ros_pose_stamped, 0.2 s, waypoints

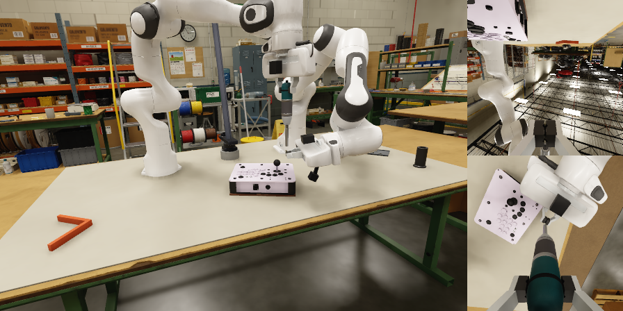R 559 23 1130, 0 0 -100, 98 17 0, 34. L 563 34 922, -34 -93 -15, 94 -34 -2, 2. Camera 1278 -384 1172, -91 29 -29, 32 95 -5
right_pose: {position: {x: 0.5593, y: 0.0234, z: 1.1302}, orientation: {x: 0.643, y: 0.766, z: 0.002, w: 0.001}}
right_gripper: {position: 0.0336}
left_pose: {position: {x: 0.5626, y: 0.0341, z: 0.9225}, orientation: {x: 0.619, y: 0.439, z: -0.537, w: 0.368}}
left_gripper: {position: 0.0018}

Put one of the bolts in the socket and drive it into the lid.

right_pose: {position: {x: 0.5593, y: 0.0234, z: 1.1314}, orientation: {x: 0.643, y: 0.766, z: 0.002, w: 0.001}}
right_gripper: {position: 0.0000}
left_pose: {position: {x: 0.5629, y: 0.0353, z: 0.9289}, orientation: {x: 0.588, y: 0.477, z: -0.571, w: 0.317}}
left_gripper: {position: 0.0000}
